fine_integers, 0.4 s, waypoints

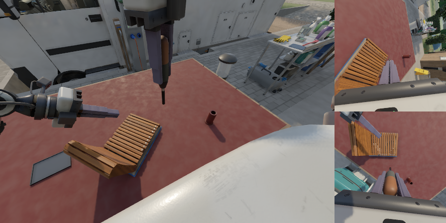R 392 -136 384, 0 0 -100, 57 -82 0, 33. L 476 36 212, 8 -77 -64, -8 -64 76, 2. Base. Head -25 50. Camera 140 -33 554, 58 -27 -77, -42 -91 0
39225,-13565,38448,29970,9346,-46,3300,47646,3572,21195,22652,-533,1312,178,0,0,0,-4375,8723

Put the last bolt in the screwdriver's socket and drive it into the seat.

39190,-13555,38549,29967,9353,-38,0,45522,-2814,24425,20335,-5576,4333,7,-16,-1,0,-4369,8723
